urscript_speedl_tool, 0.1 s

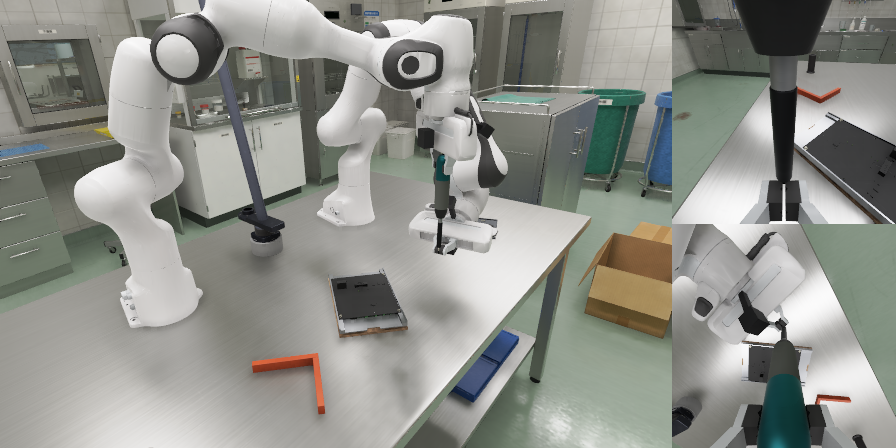R 216 246 834, 0 100 1, 23 1 -97, 31. L 226 455 847, -54 23 -81, -83 0 56, 2. Camera 585, -2 41 91, 100 5 0

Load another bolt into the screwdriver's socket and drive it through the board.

speedl(in_tool([0.000, 0.000, -0.003, 0.00, 0.00, 0.00]), a=5) # right
rq_move(254) # right
speedl(in_tool([0.000, 0.000, 0.000, 0.00, 0.00, 0.00]), a=5) # left
rq_move(255) # left
